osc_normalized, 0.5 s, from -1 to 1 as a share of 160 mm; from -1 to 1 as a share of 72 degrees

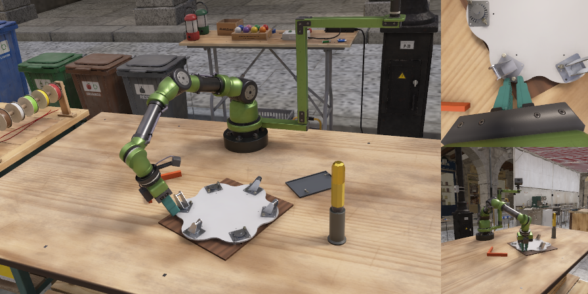R 506 -43 32, -25 26 -93, 64 77 4, 14. Camera 1436 589 783, -80 -39 -45, -39 92 -10

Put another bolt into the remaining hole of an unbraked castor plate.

[-0.011, 0.046, 0.327, -0.018, -0.019, -0.012, 0.68]
